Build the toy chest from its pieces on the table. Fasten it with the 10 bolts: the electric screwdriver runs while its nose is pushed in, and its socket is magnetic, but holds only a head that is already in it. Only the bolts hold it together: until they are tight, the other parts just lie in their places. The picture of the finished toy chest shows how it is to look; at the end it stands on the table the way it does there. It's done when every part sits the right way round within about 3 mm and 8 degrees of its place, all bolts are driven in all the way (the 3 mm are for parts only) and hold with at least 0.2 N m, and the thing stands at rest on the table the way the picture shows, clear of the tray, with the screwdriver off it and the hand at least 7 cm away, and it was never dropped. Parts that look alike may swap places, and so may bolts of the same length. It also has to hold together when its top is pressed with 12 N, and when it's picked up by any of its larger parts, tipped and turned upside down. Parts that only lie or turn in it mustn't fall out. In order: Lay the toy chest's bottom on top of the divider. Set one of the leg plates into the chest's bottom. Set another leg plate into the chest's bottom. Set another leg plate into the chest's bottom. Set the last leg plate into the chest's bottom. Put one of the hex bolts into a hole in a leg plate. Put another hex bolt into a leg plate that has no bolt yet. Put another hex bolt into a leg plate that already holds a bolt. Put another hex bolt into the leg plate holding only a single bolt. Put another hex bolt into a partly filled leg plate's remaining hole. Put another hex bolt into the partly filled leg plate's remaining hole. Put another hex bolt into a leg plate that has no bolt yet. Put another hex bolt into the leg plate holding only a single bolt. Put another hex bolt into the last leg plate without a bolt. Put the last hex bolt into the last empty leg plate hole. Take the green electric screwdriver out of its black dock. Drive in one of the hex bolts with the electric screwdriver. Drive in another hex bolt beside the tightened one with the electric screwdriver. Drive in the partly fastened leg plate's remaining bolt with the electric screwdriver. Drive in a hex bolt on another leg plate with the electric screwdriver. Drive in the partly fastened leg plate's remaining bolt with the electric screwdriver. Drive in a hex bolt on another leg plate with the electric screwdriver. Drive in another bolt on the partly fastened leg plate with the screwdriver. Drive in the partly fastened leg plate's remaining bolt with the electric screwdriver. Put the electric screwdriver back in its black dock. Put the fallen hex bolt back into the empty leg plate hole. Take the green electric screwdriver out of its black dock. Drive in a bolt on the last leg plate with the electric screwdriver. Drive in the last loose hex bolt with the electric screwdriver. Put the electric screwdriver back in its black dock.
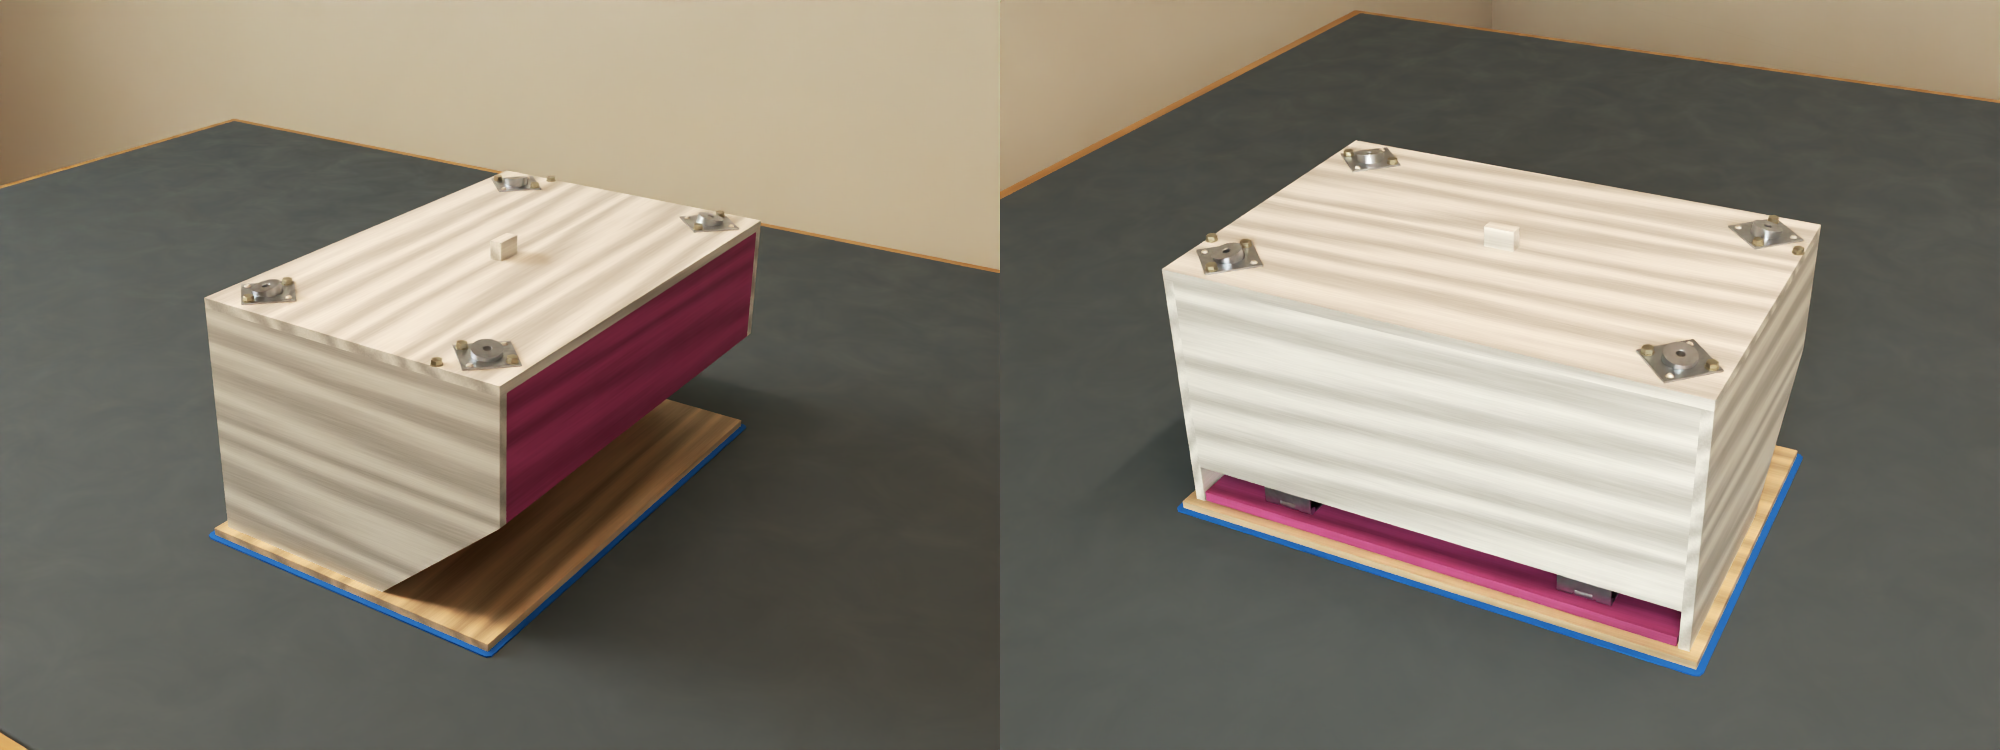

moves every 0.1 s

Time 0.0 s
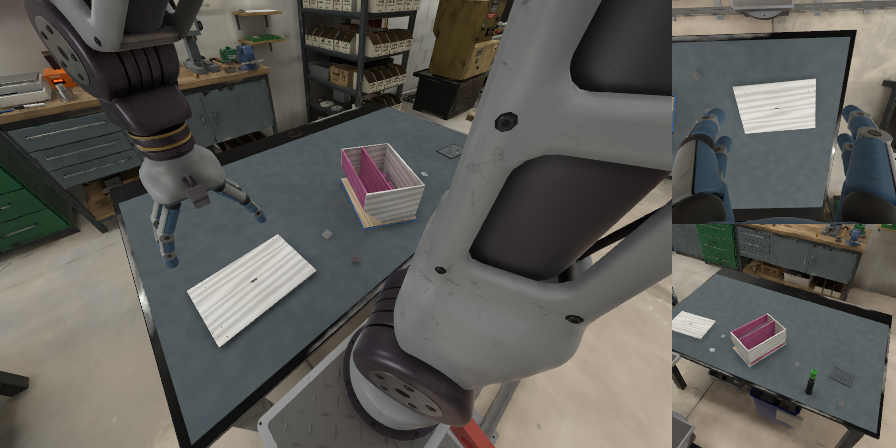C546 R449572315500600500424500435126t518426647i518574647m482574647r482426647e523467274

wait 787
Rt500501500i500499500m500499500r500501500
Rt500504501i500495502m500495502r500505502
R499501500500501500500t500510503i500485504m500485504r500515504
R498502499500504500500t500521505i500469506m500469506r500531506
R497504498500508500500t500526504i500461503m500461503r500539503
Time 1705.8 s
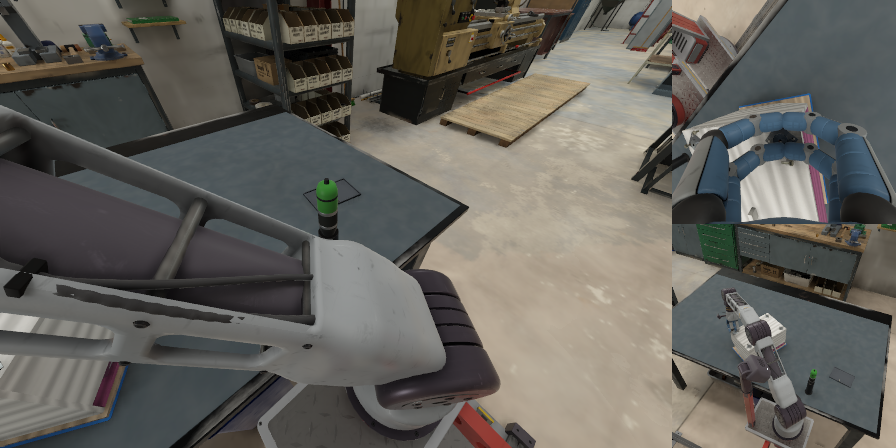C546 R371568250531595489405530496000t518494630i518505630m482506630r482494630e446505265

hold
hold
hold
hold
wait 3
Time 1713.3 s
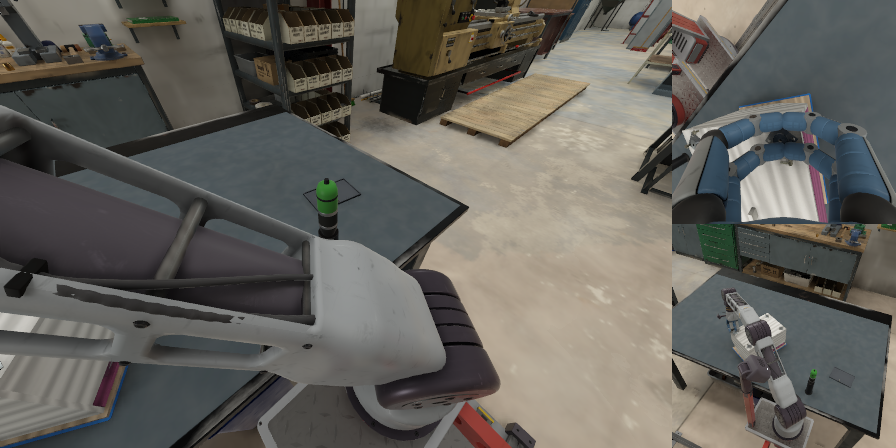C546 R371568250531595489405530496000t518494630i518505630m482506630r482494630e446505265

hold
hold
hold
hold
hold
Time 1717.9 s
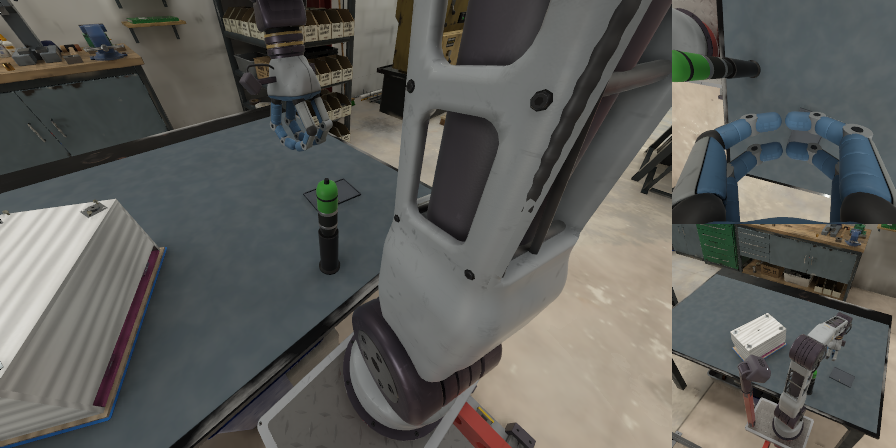C546 R489555359510599486426517565003t518490630i518509630m482509630r482490631e521467285

R539499536502506500500
R539499537502507500500i500501500m500501500
R540499536502507500500
R541499536502506500500
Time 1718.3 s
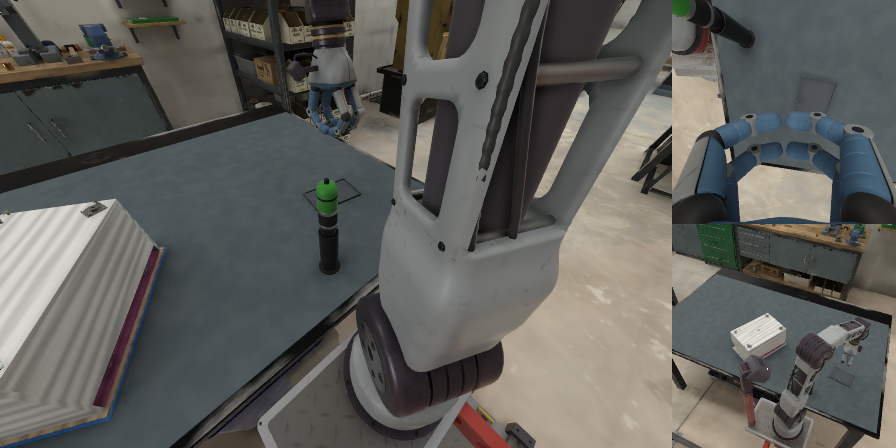C546 R505555373508599487432515572004t518490631i518510630m482510630r482490631e522468293

R541499536502506501500
R542500537501507501500
R542501537501507500500
R541501537502506500500t500499500r500499500
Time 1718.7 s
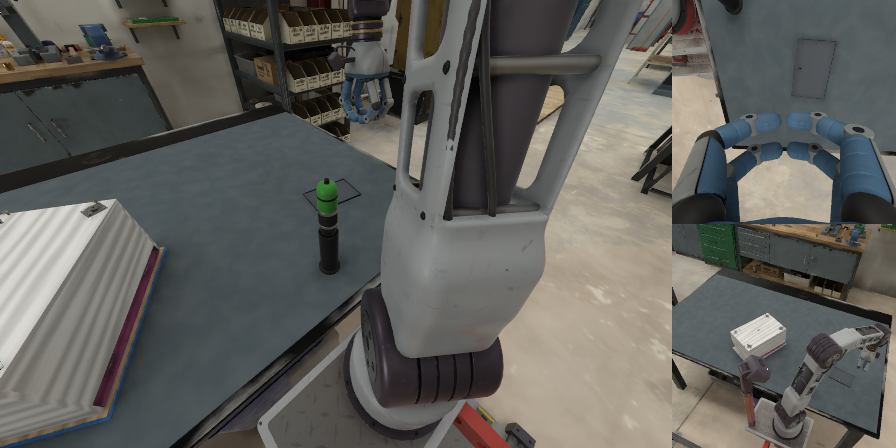C546 R522555388505599488439513578004t518490631i518510631m482510630r482490631e525471304

R540500537502506500500
R540499537502507501500
R539500537501507500500
R540500536502507500500
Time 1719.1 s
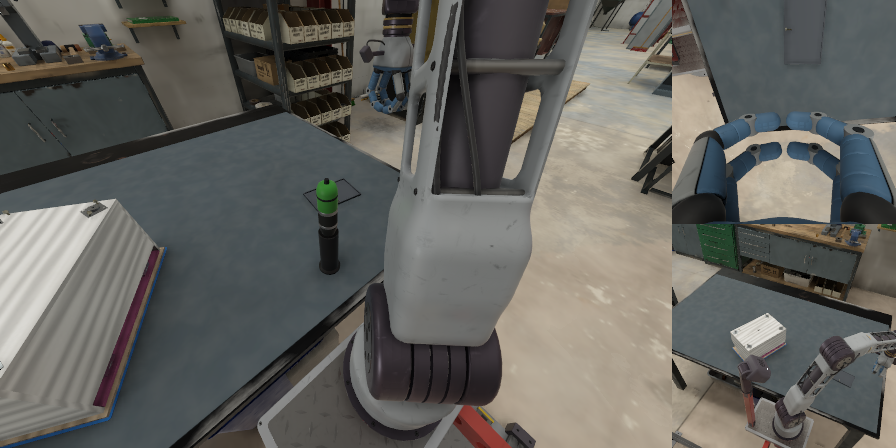C546 R538554403503599489446510584005t518489631i518510631m482510630r482490631e530476317

R540502537502507500500
R541502536502507501500i500501500m500501500
R540502537502507501500
R540501537502507501500
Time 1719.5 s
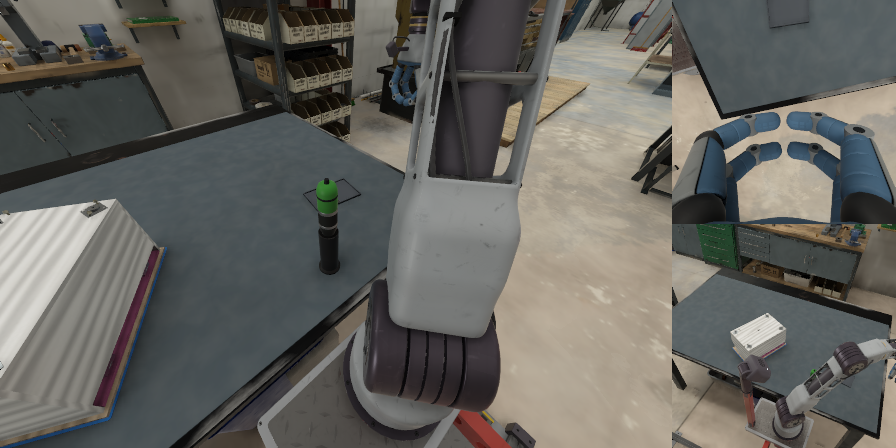C546 R554555418500600491455508589005t518489631i518511631m482511630r482490631e538484331

R540501537502507501500
R538503535501507501500
R535505532501507500500
R528506526501506500500
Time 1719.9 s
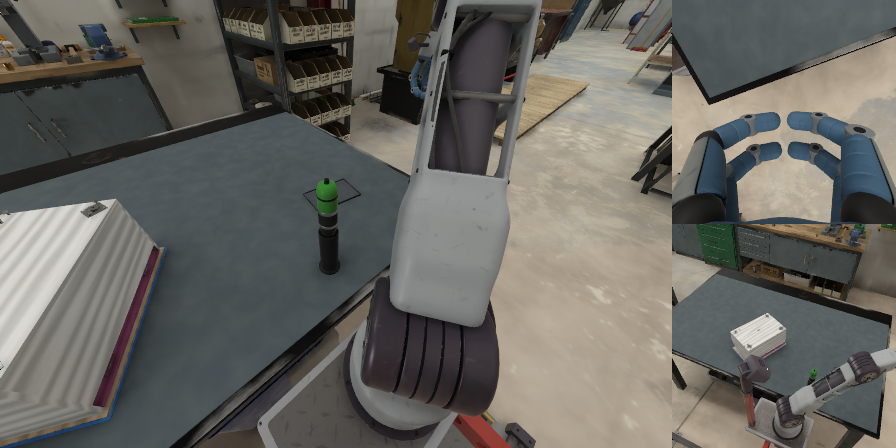C546 R569556432498600493464506593006t518489631i518511631m482511630r482490631e547497345

R521506519502504500500
R514505513501502500500
R507504507
R503503503
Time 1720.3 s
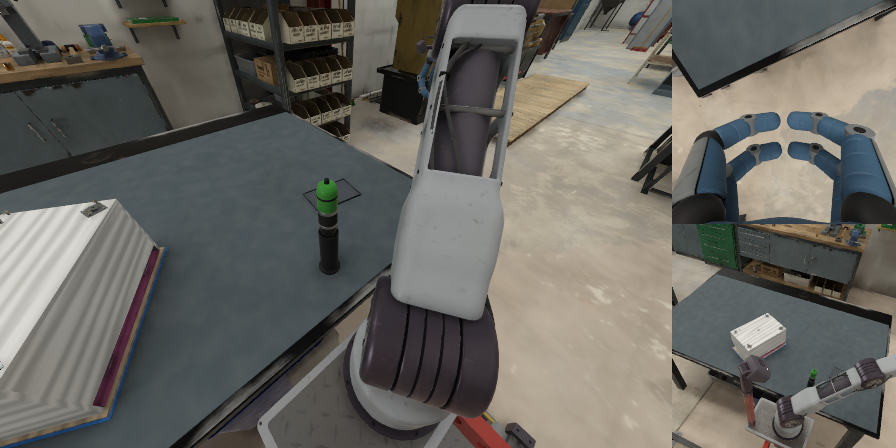C546 R576558438498600493467505594006t518489631i518511631m482511630r482490631e551505352

hold
hold
R500500500
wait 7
B500503500
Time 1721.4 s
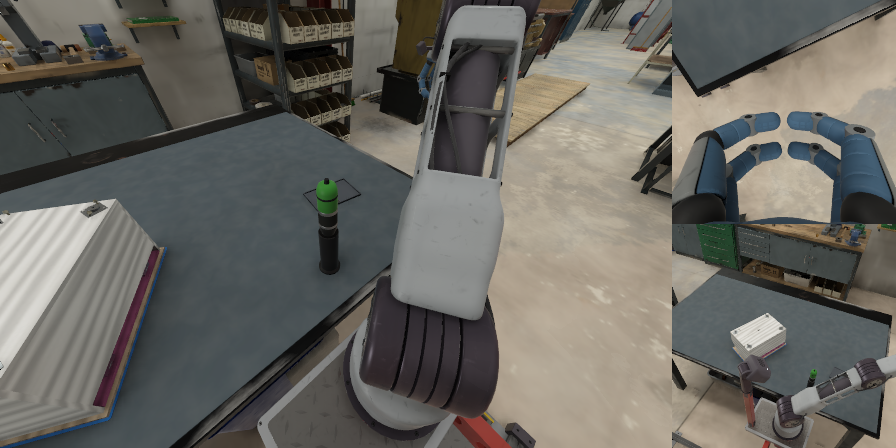C546 R576558438498600494467505594006t518489631i518511631m482511630r482490631e551505352

B500507500
R500500500 B500513500
B500517500
B500522500
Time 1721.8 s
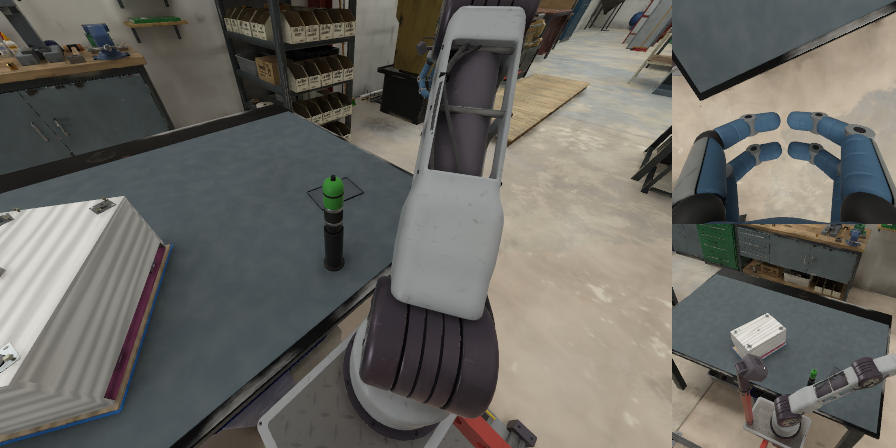C546 R577558437498600494466505594006t518489631i518511631m482511630r482490631e552506351

B500526500
B500531500
B500536499
B500540499
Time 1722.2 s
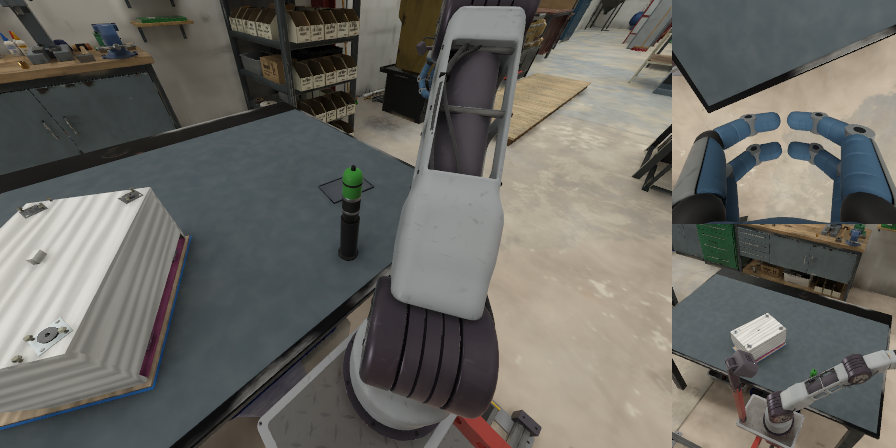C546 R571561439498600494466505594006t518489631i518511631m482511630r482490631e546508353

B500544499
B500548500
B500552500
B500556500
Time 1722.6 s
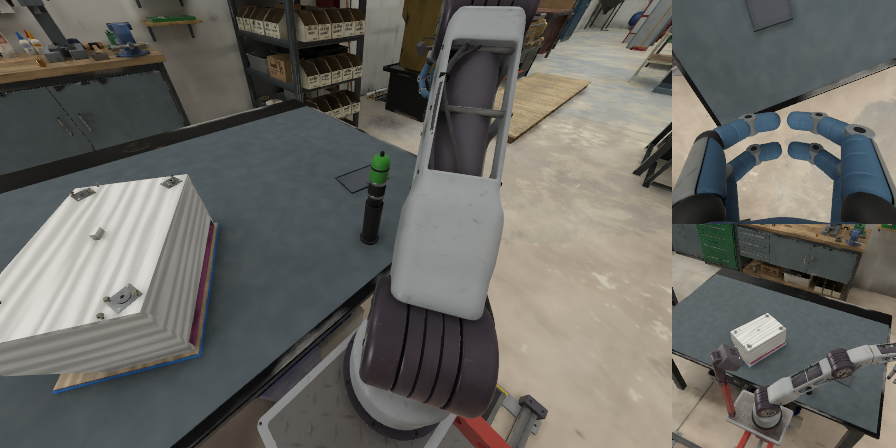C546 R573559434498600494467505594006t518489631i518511631m482511630r482490631e549506348

B500559499
B499562499
B499565499
B500568500
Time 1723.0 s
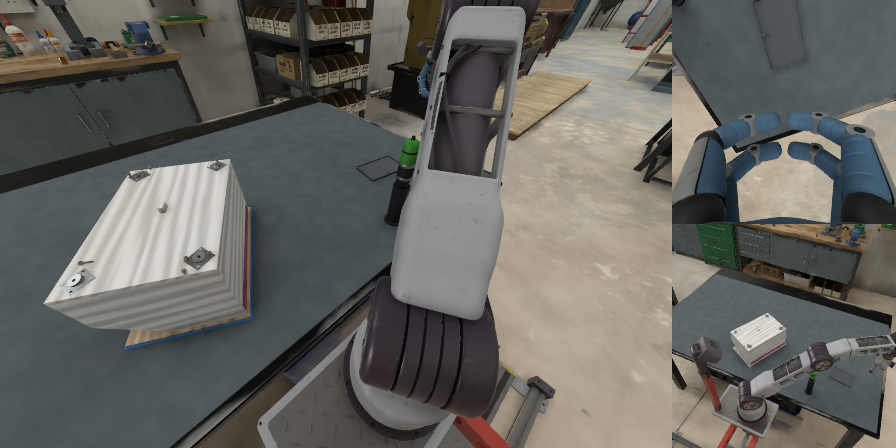C546 R567559438498600494466505594006t518489631i518511631m482511630r482490631e543507352

B500571500
B499573500
B500575499
B500577499
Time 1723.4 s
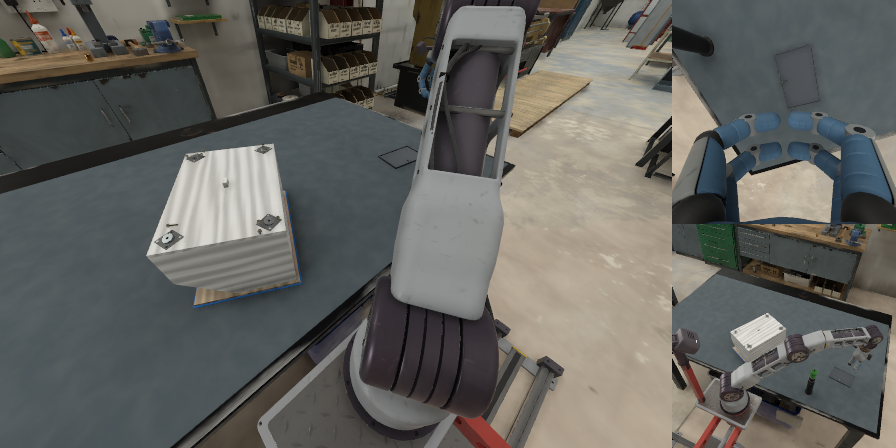C545 R572557439498600494466505594006t518489631i518511631m482511630r482490631e548505353

B499579499
B499580499
B500581500
B499581500
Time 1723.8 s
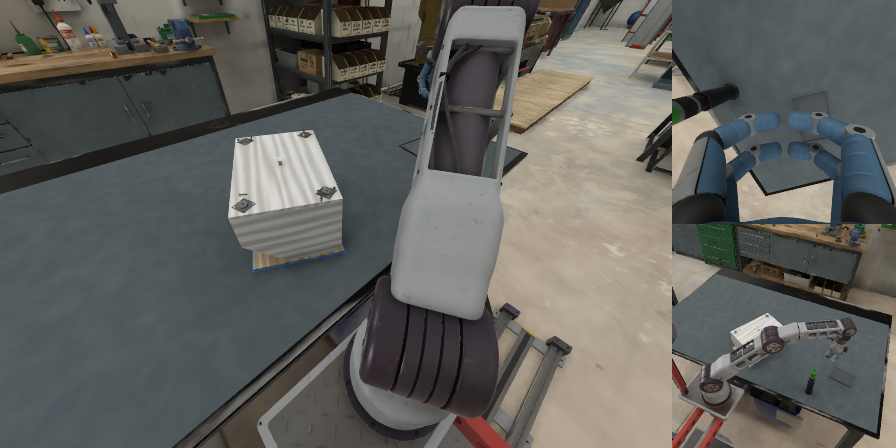C546 R567560439498600494466505594006t518489631i518511631m482511630r482490631e542507353

B499582499
B500582499
B499582499
B499581500
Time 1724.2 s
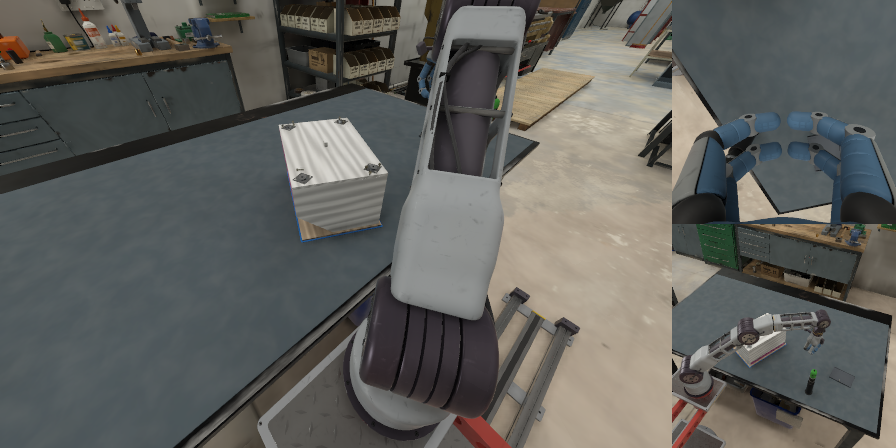C545 R569554436498600494467505594006t518489631i518511631m482511630r482490631e544502350

B499580499
B499579499
B499578499
B499577500
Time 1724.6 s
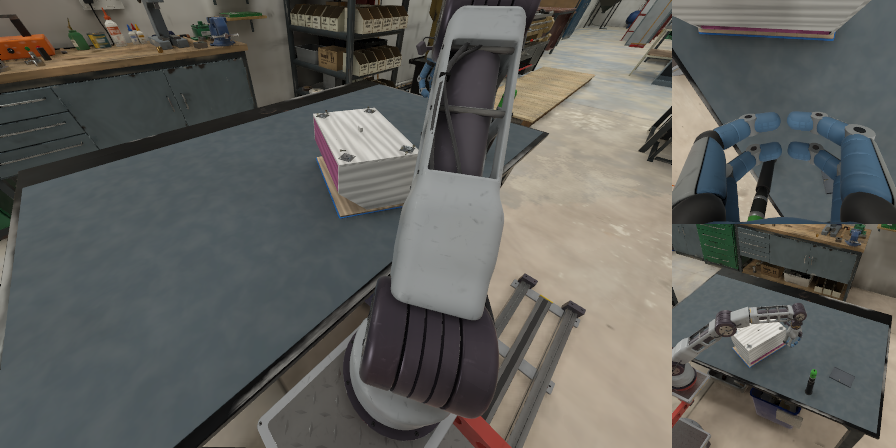C546 R571559435498600494467505594006t518489631i518511631m482511631r482490631e546507349

B499575500
B499572499
B499570499
B499567499
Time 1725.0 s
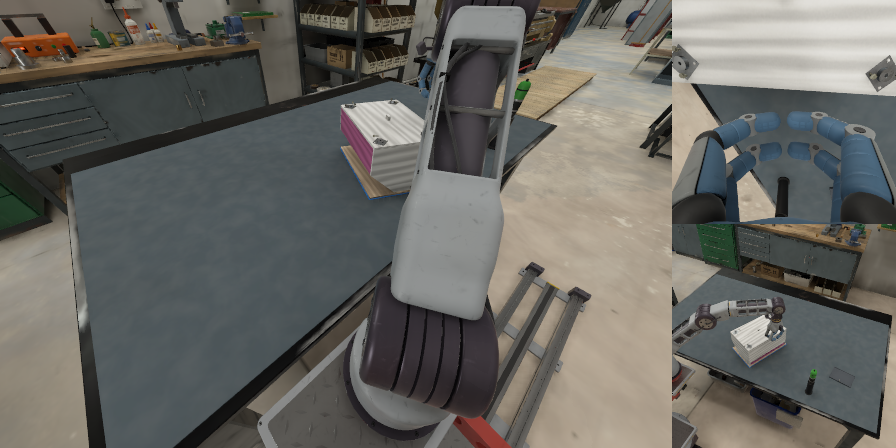C546 R571557440498600494466505594006t518489631i518511631m482511631r482490631e546505354

B499565500
B499561500
B499558500
B500554499
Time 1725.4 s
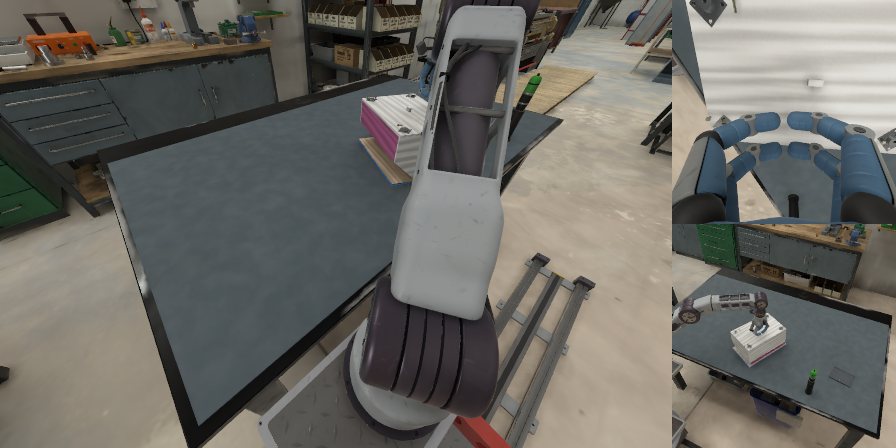C546 R569558436498600494467505594006t518489631i518511631m482511631r482490631e544505350

B500551499
B499547500
B499543500
B499538500
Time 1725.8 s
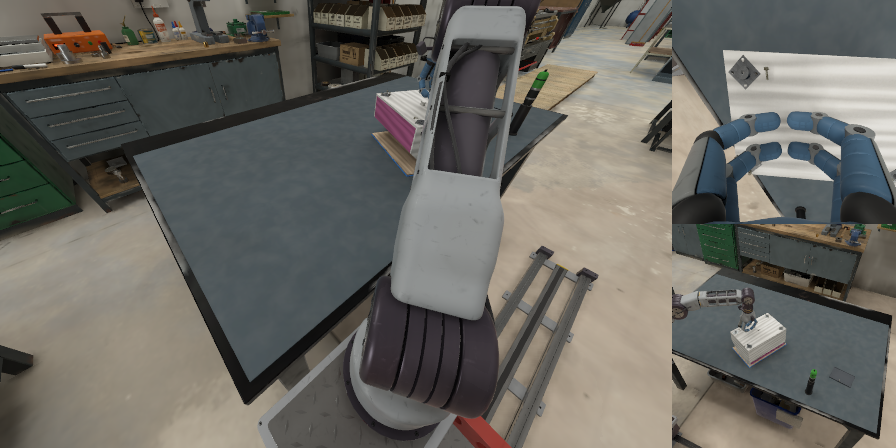C545 R572557443498600494467505594006t518489631i518511631m482511631r482490631e547504358

B499534499
B500530500
B500525500
B499520500
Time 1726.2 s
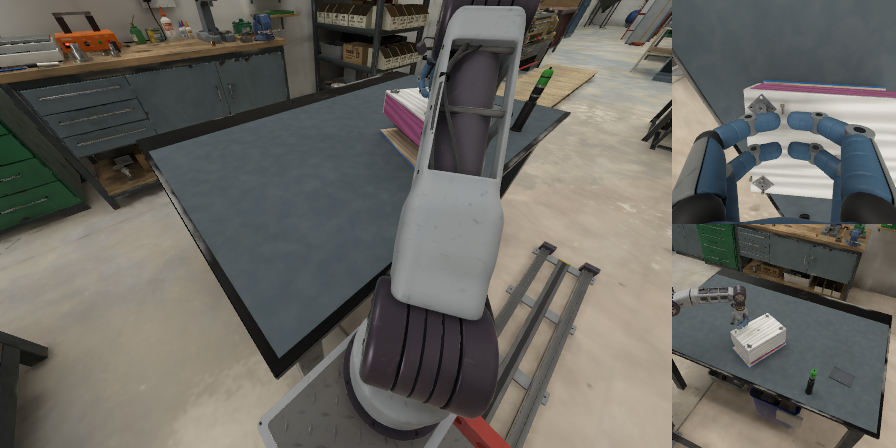C546 R570559440498600494468505595006t518489631i518511631m482511631r482490631e544506354

B500515499
B500511500
B500506500
hold
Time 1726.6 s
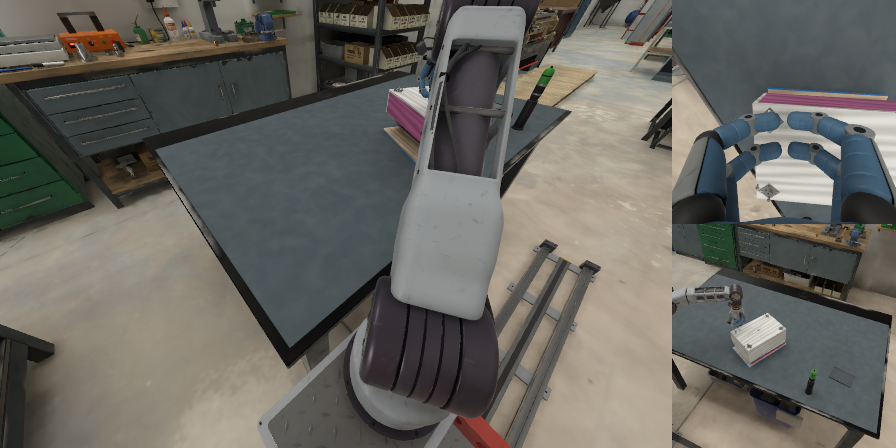C545 R572556443498600494466505594006t518489631i518511631m482511631r482490631e547504357

hold
hold
hold
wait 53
R499501500
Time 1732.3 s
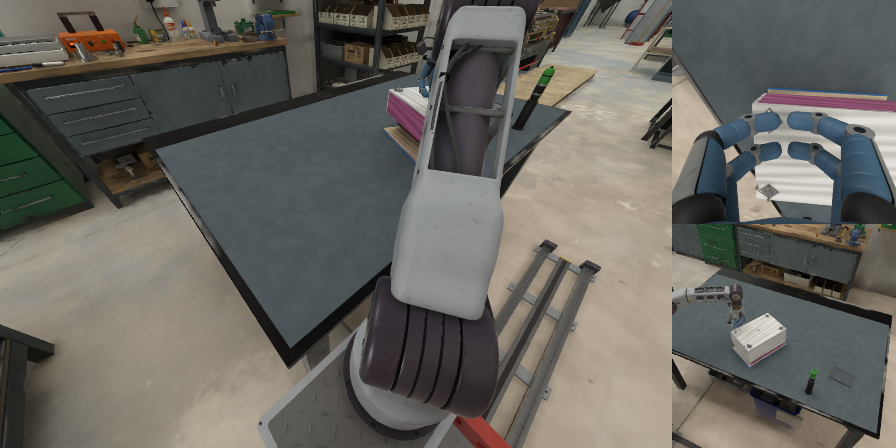C545 R572556443498600494466505594006t518489631i518511631m482511631r482490631e547504357

R497504500
R493508500
R491511499500499500500
R491513499
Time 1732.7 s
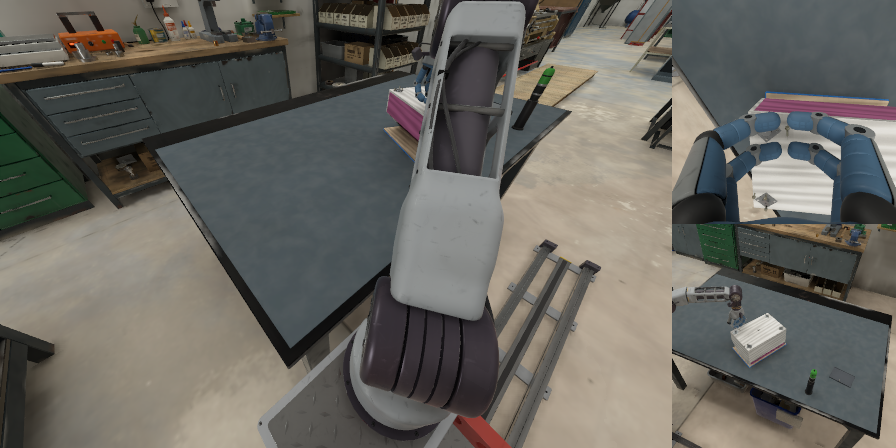C545 R570560443498600494466505594006t518489631i518511631m482511631r482490631e546503356

R493514499
R496512500
R498508500
hold
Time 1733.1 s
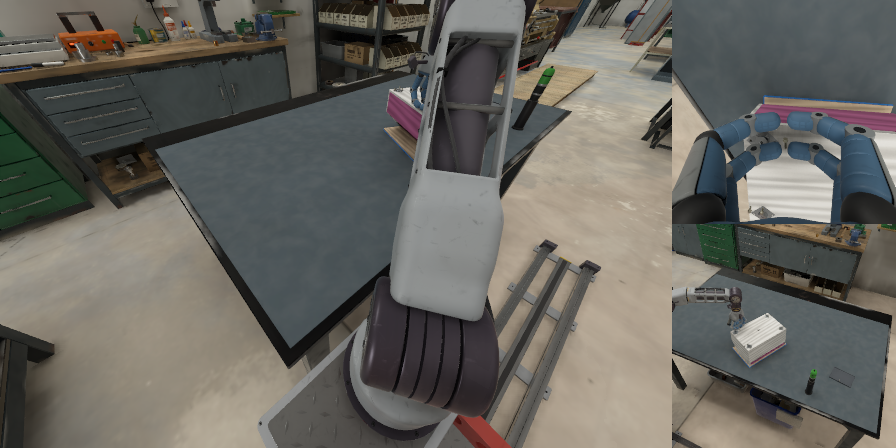C545 R568564443498600494466505594006t518489631i518511631m482511631r482490631e545502356

hold
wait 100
R500502500
R501503500
R501506500
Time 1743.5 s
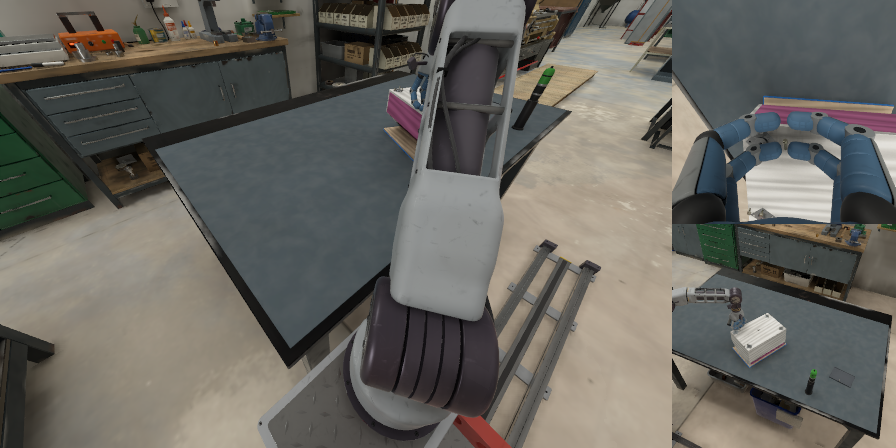C545 R568565443498600494466505594006t518489631i518511631m482511631r482490631e545502356

R501507500
R500507500
R500504500
R500503500
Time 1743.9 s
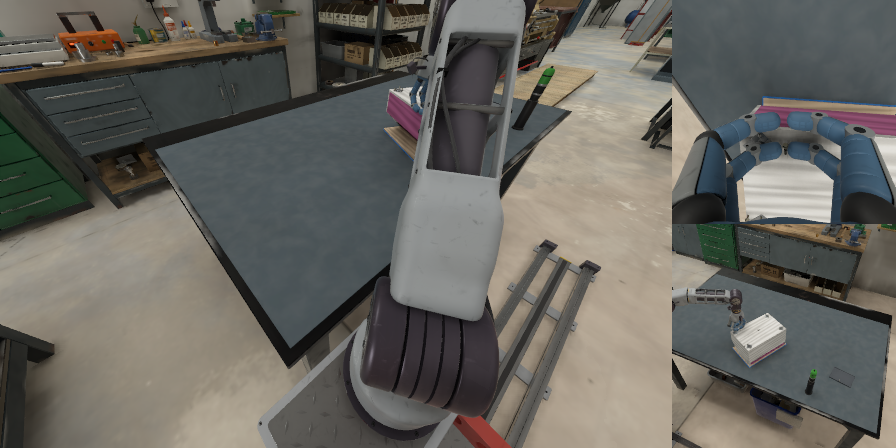C545 R568567443498600494466505594006t518489631i518511631m482511631r482490631e545502356

hold
Rr500499500
hold
hold
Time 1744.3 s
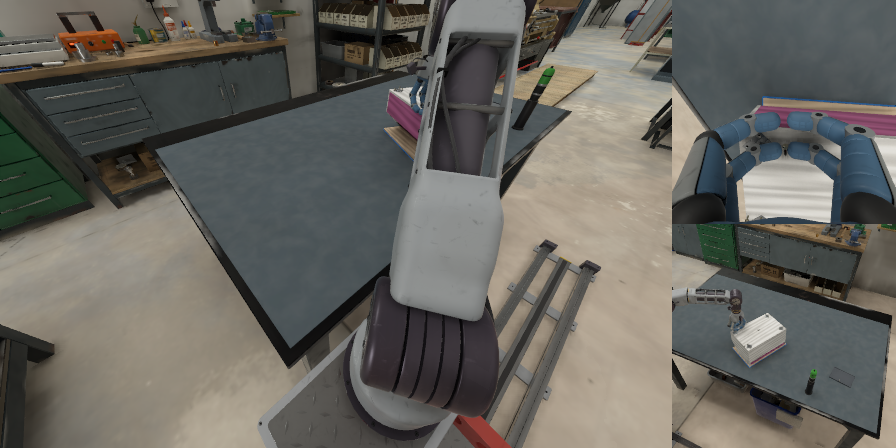C545 R568567443498600494466505594006t518489630i518511631m482511631r482490630e545502356

Rr500499501
hold
hold
hold
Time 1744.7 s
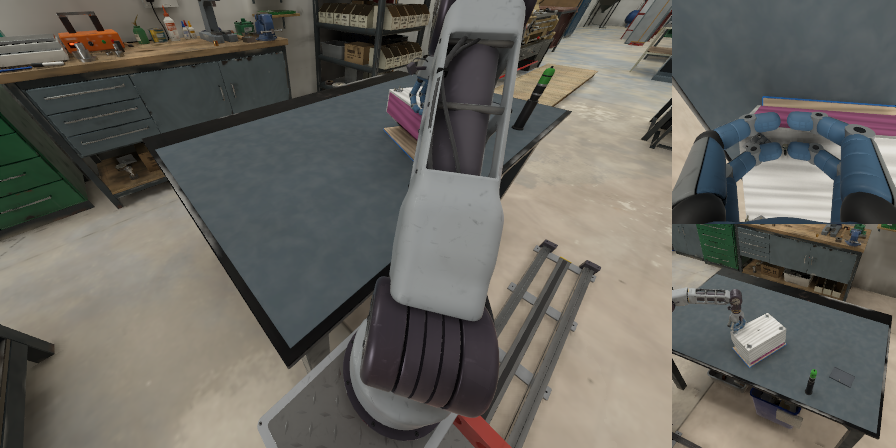C545 R568567443498600494466505594006t518489630i518511631m482511631r482490630e545502356

Rr500498501
Rr500498502
hold
hold
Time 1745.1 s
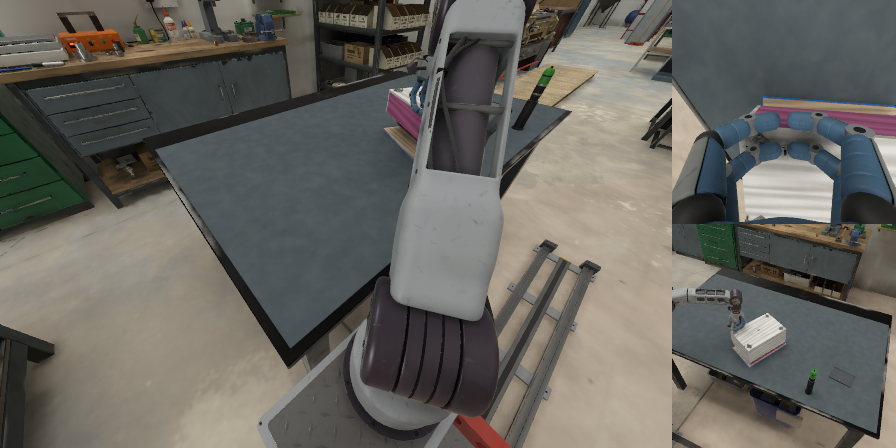C545 R568567443498600494466505594006t518489630i518511631m482511631r482489631e545502356

hold
hold
hold
hold
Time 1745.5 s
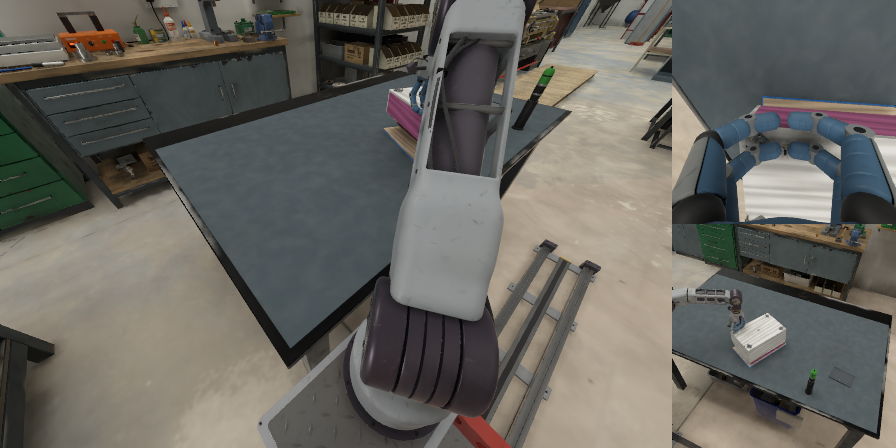C545 R568567443498600494466505594006t518489630i518511631m482511631r482489631e545502356

Rr500499500
hold
hold
hold
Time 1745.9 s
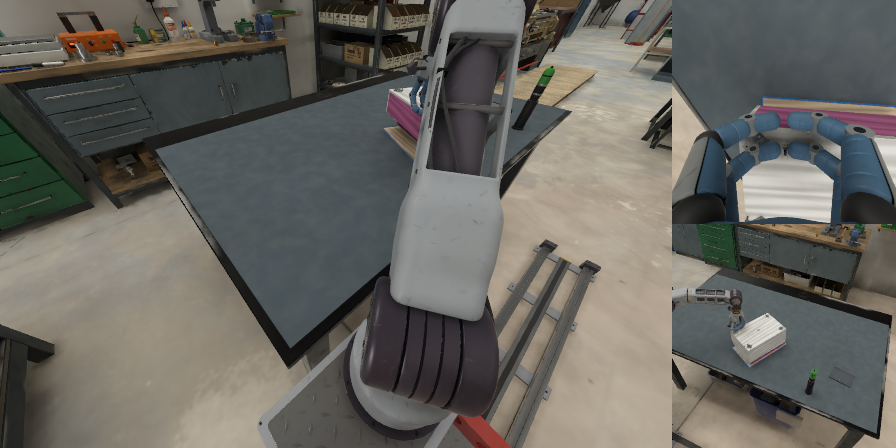C545 R568567443498600494466505594006t518489630i518511631m482511631r482489631e545502356

hold
hold
hold
hold
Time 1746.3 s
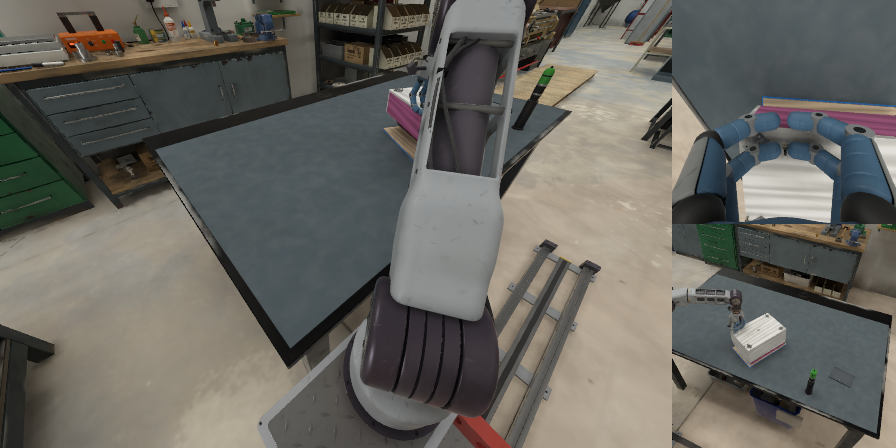C545 R568567443498600494466505594006t518489630i518511631m482511631r482489631e545502356

Rr500500501
hold
hold
Rr500500499
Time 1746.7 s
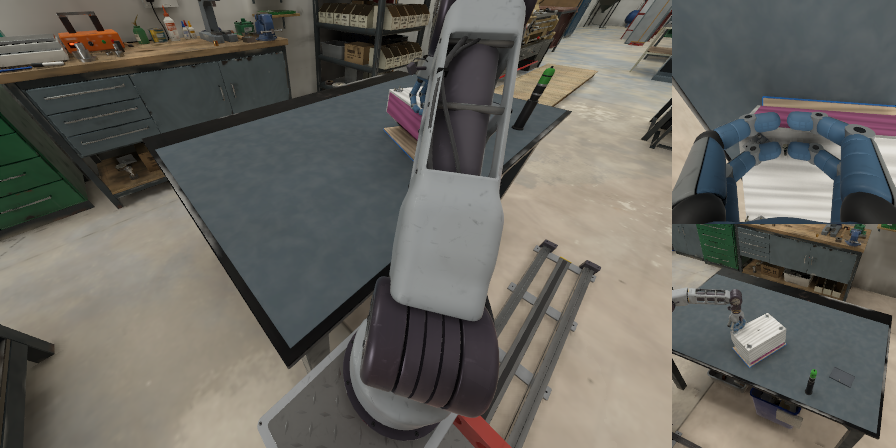C545 R568567443498600494466505594006t518489630i518511631m482511631r482489631e545502356

hold
hold
hold
hold
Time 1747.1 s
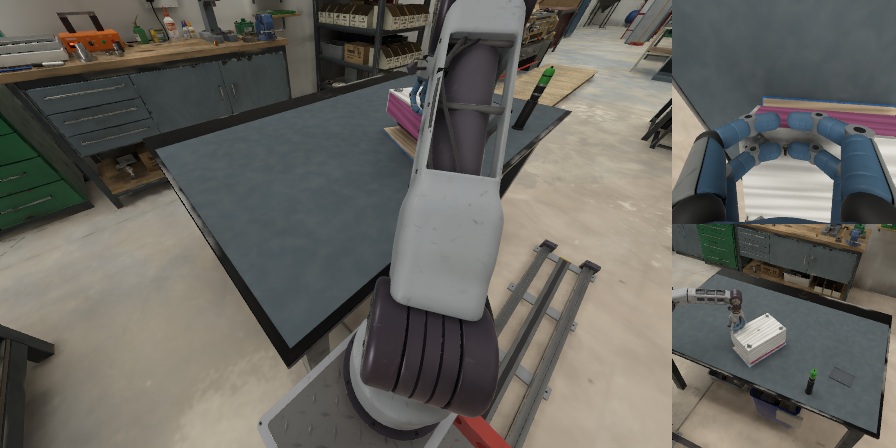C545 R568568443498600494466505594006t518489630i518511631m482511631r482489630e545502356

hold
hold
hold
hold
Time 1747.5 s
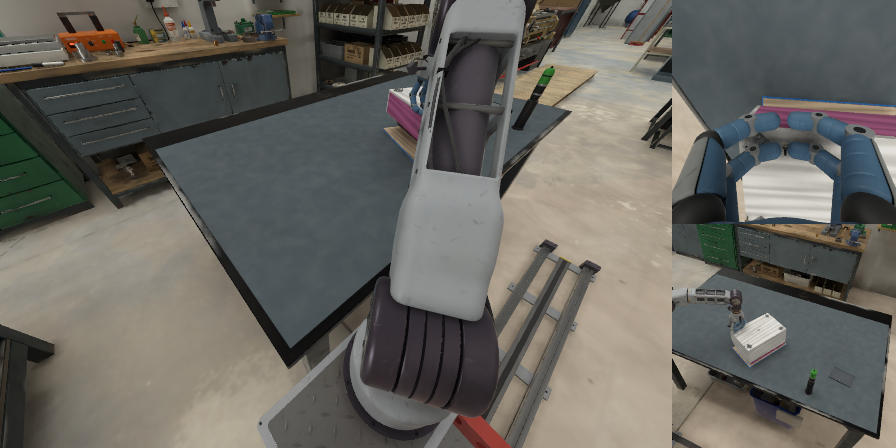C545 R568567443498600494466505594006t518489630i518511631m482511631r482489630e545502356

hold
hold
hold
hold
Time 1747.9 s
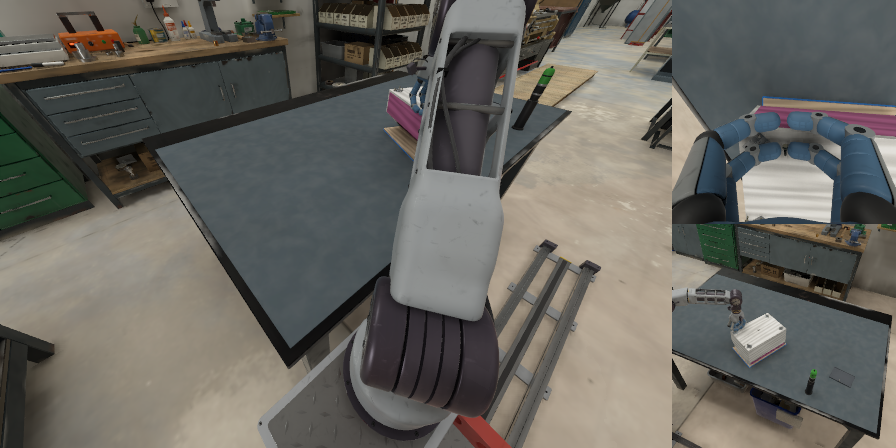C545 R568567443498600494466505594006t518489630i518511631m482511631r482489630e545502356

hold
hold
hold
hold
